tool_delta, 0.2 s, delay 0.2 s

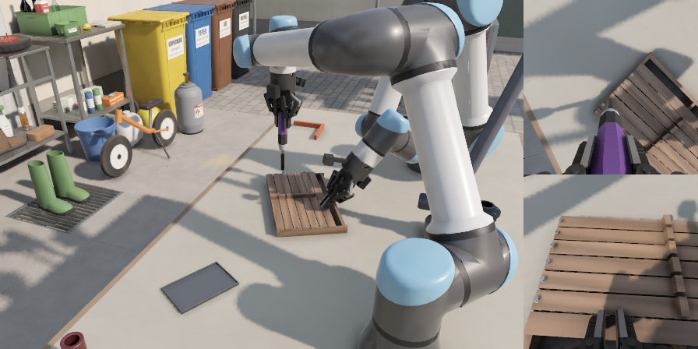R 175 642 1049, -59 80 -8, -14 0 99, 10. L 56 482 1258, 0 100 0, 74 0 -67, 27. Camera 1454, -1 47 88, 100 2 0

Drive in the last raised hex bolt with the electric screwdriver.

R495500506500499500501 L500500503500500500490
